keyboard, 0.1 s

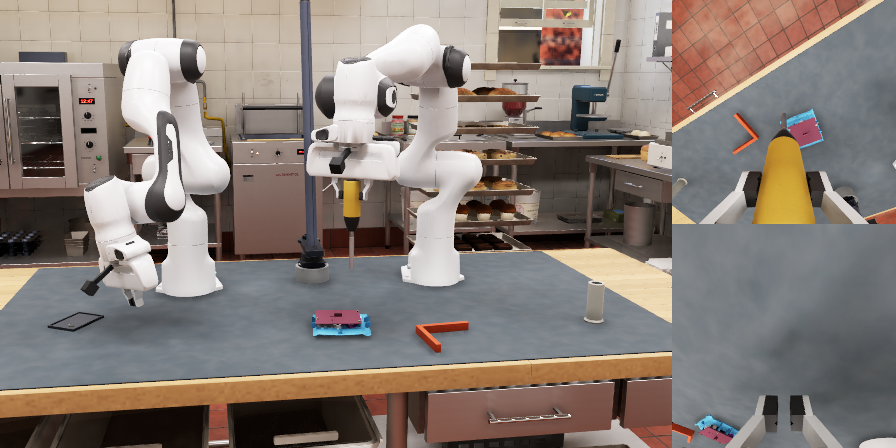R -457 514 1616, 23 97 1, -68 15 71, 10. L 35 255 1558, -2 100 -5, -93 0 36, 37. Camera 612, 0 20 98, 100 0 0

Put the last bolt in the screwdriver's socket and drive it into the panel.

R> a12 f1 w3 i1 e4 j1 L> x10
